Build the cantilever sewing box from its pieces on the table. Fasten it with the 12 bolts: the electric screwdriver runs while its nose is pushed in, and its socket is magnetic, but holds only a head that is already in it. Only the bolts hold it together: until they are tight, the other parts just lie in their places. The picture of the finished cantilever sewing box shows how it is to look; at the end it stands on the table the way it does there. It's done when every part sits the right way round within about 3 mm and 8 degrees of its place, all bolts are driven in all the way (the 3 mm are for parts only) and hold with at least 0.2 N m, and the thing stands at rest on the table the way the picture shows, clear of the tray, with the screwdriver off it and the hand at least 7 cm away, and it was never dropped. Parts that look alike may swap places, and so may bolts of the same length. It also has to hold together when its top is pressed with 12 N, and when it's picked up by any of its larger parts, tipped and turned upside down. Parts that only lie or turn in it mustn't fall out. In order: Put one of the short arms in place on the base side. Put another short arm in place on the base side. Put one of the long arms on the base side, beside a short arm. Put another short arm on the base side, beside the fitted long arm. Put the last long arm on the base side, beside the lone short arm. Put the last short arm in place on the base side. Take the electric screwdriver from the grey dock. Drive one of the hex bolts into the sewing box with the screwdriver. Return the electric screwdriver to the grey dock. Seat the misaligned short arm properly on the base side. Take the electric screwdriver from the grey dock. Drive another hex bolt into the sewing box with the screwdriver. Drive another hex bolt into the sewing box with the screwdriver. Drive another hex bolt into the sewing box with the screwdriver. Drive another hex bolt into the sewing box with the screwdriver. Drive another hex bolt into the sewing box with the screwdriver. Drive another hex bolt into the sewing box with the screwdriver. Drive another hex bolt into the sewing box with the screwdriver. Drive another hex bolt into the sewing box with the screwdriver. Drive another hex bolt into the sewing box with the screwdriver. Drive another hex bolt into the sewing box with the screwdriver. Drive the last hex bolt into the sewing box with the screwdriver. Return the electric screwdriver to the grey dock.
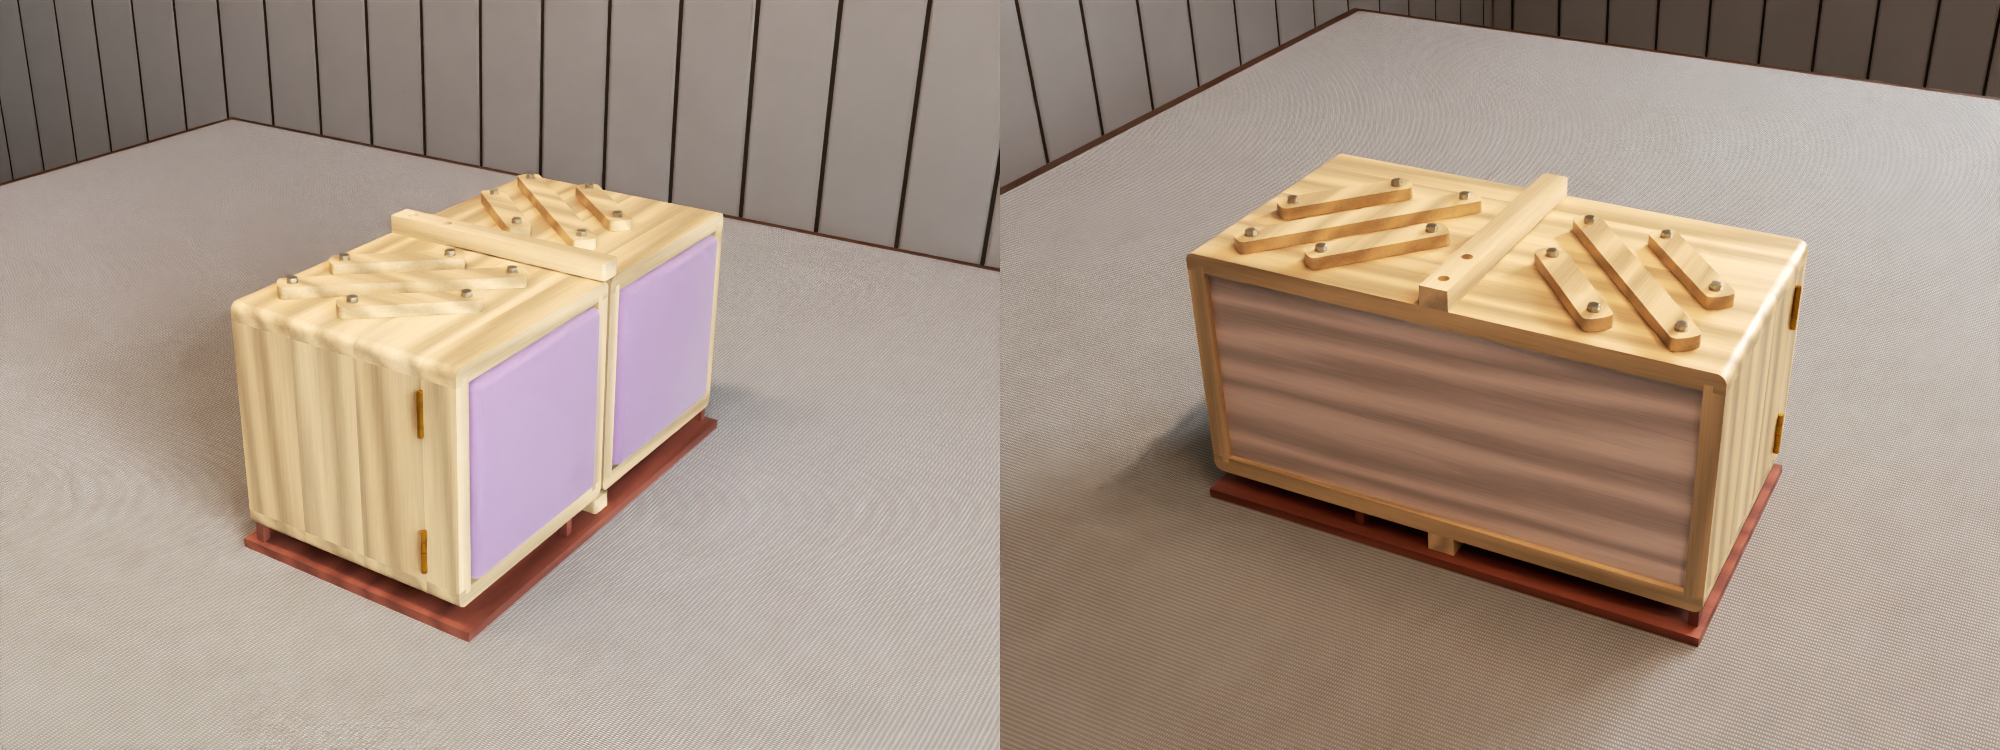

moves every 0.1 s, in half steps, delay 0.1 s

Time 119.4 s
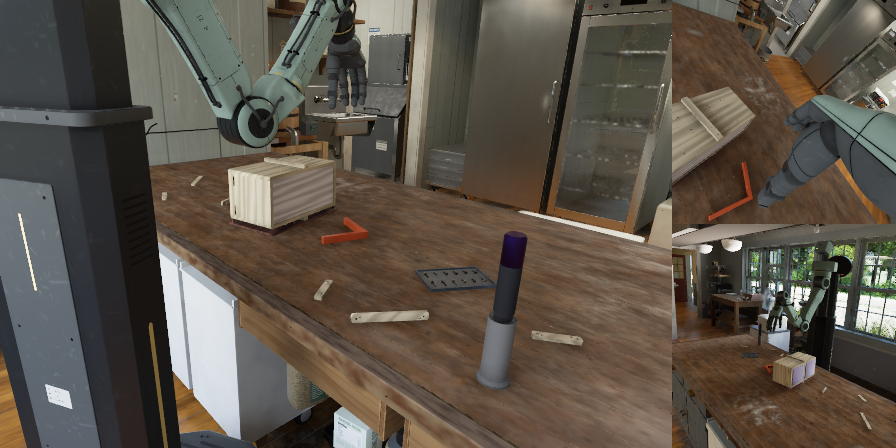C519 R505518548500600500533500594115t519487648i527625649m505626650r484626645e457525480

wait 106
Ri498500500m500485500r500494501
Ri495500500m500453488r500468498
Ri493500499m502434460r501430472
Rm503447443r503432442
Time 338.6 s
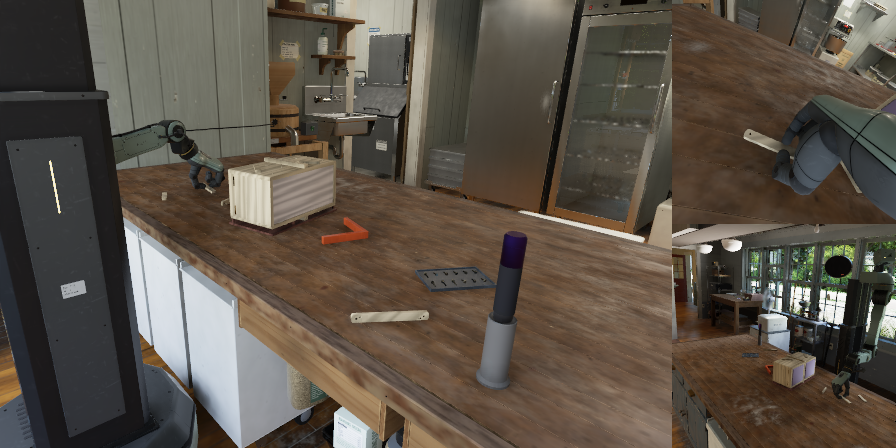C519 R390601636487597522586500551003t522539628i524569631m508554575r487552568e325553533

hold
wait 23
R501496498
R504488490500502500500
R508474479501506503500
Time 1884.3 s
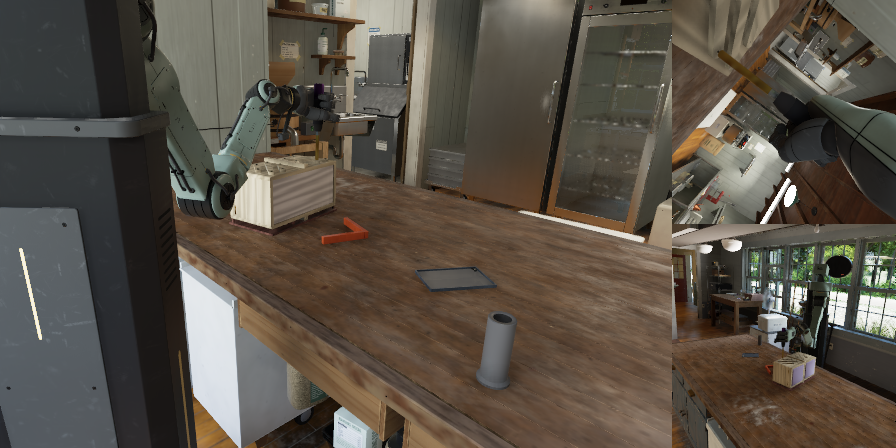C519 R507527584599506512488506599000t544576623i527550577m507548577r487545571e435563478

R500510500
hold
hold
hold
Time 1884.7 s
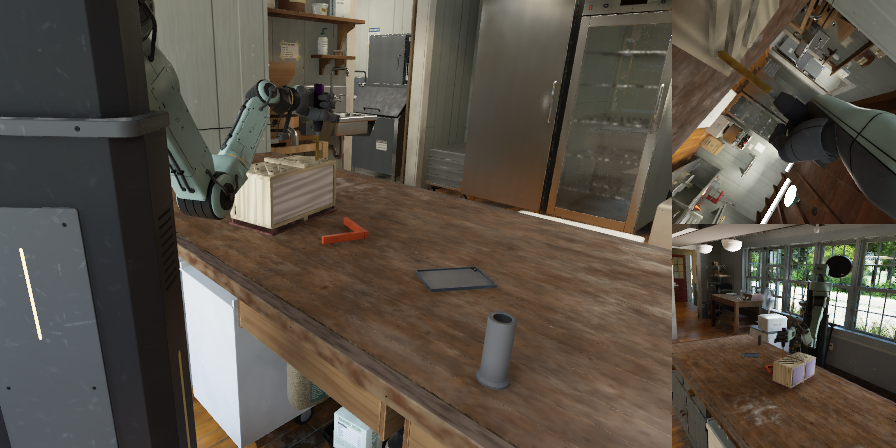C519 R507527584599506512488506599000t544576623i527550577m507548577r487545571e435563477

R502510501
hold
R502512501
hold
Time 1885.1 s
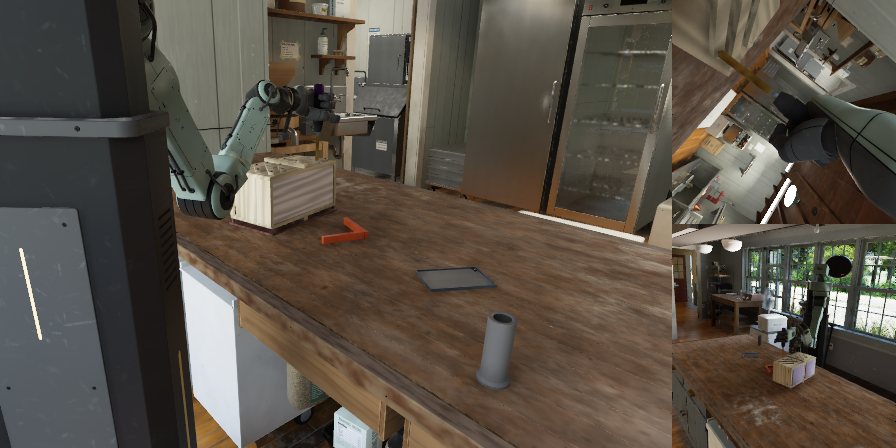C519 R507527584599506512488506599000t544576623i527550577m507548577r487545571e435563477

hold
hold
hold
hold
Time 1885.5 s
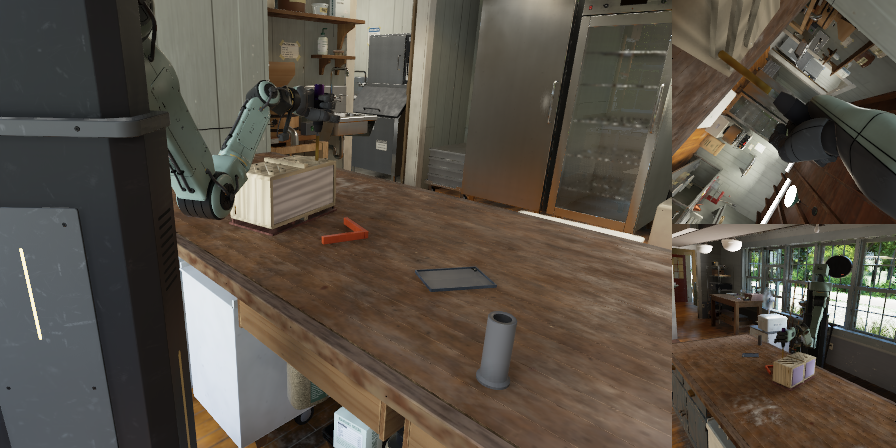C519 R507527584599506512488506599000t544576623i527550577m507548577r487545571e435563477

hold
hold
hold
hold
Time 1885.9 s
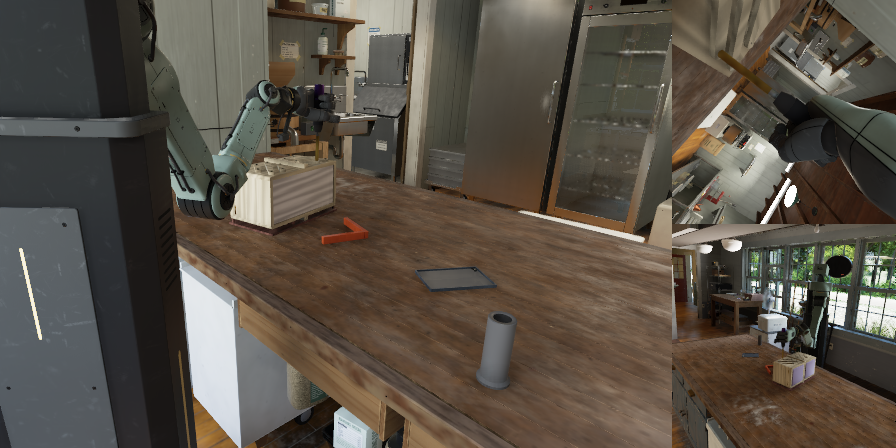C519 R507527584599506512488506599000t544576623i527550577m507548577r487545571e435563477

hold
hold
hold
R503510499
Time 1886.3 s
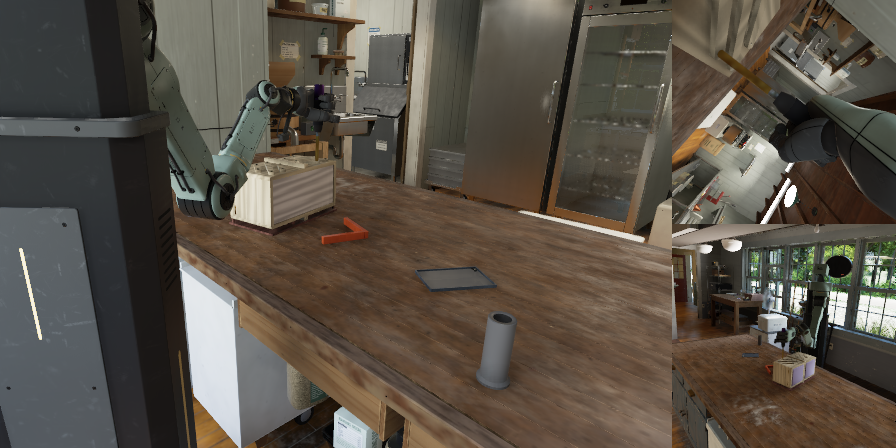C519 R507527584599506512487506599000t544576623i527550577m507549578r487545571e435563477

hold
Rm500502498
hold
hold
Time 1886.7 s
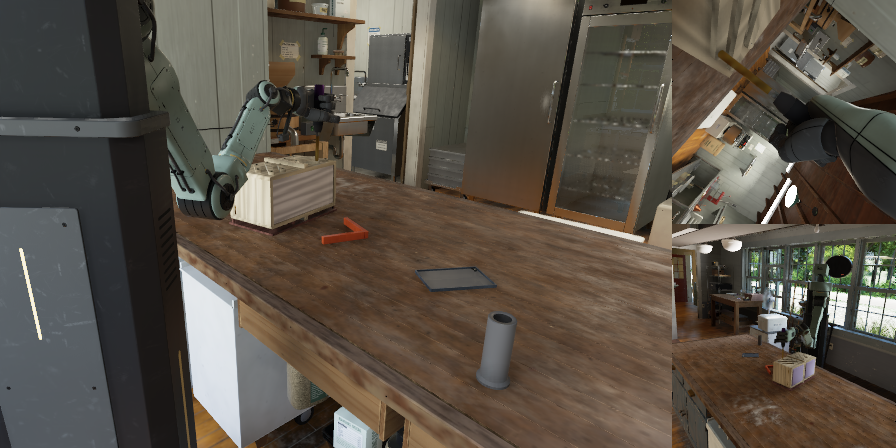C519 R507527584599506512488506599000t544576623i527550577m507548577r487545571e435563477

hold
hold
hold
hold
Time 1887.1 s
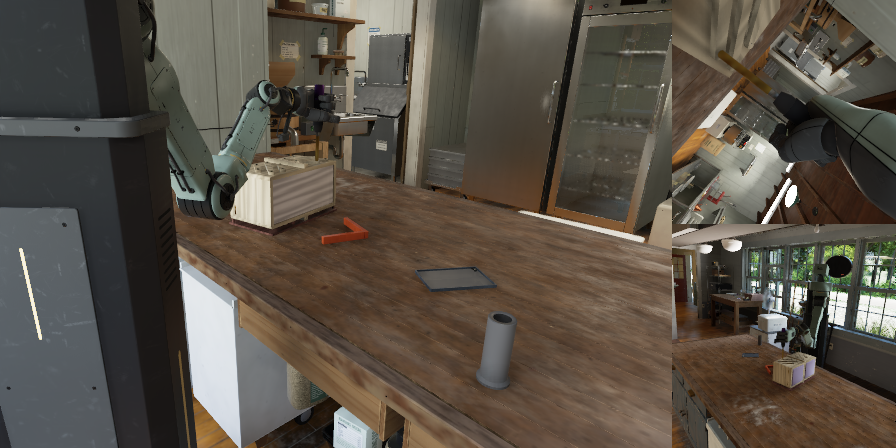C519 R507527584599506512488506599000t544576623i527550577m507548577r487545571e435563477

hold
hold
hold
hold
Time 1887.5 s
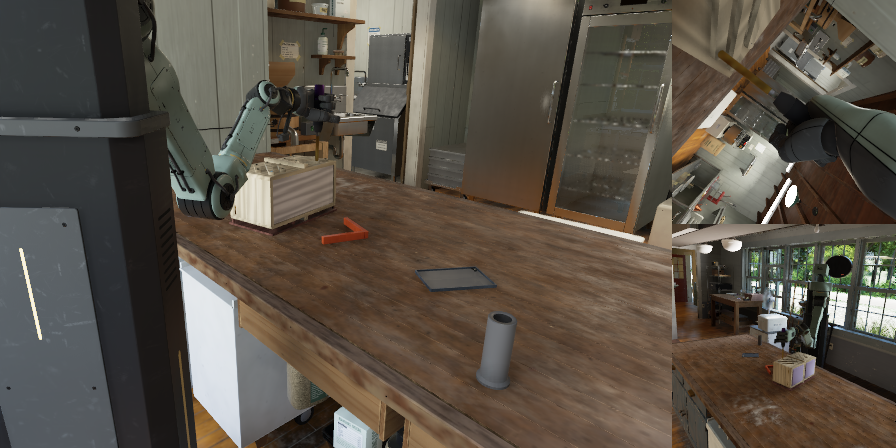C519 R507527584599506512488506599000t544576623i527550577m507548577r487545571e435563477

hold
hold
hold
hold
